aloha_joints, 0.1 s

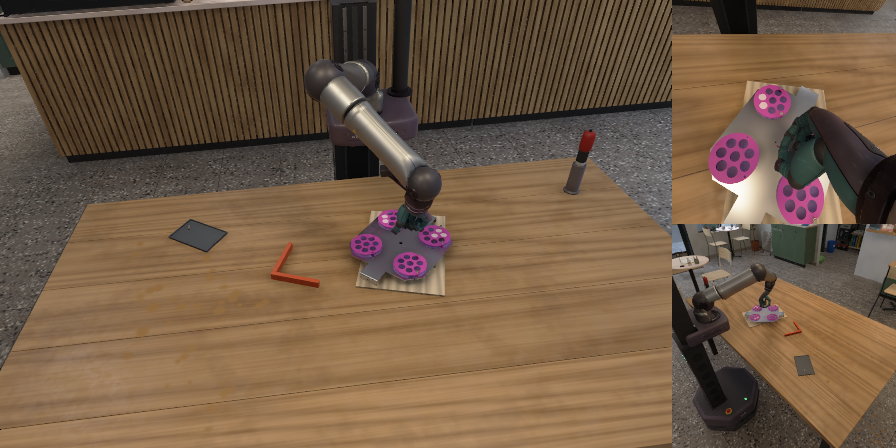R joints 23 69 54 75 -41 86 -101, 516 33 77, 1 -43 -90, -77 57 -28, 0, tips 18 38 106, 19 51 108, 6 43 71, -10 40 63, -21 40 58. Torso joints 668. Base. Camera 1455 -187 877, -78 5 -62, 10 99 -4
[0.398, 1.210, 0.944, 1.314, -0.719, 1.502, -1.765, 0.00, 0.018, 0.038, 0.106, 0.019, 0.051, 0.108, 0.006, 0.043, 0.071, -0.010, 0.040, 0.063, -0.021, 0.040, 0.058, 0.668, 0.000, 0.000, 0.000]

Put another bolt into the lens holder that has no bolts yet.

[0.421, 1.077, 0.942, 1.499, -0.812, 1.332, -1.609, 0.00, 0.017, 0.038, 0.106, 0.019, 0.051, 0.108, 0.006, 0.043, 0.072, -0.010, 0.040, 0.064, -0.021, 0.040, 0.058, 0.669, 0.000, 0.000, 0.000]
